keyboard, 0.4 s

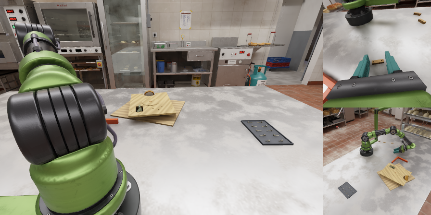R -374 295 421, 45 46 -77, -86 0 -51, 46. Camera 314, -1 43 90, 100 1 0

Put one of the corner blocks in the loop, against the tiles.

> r10 i10 j6
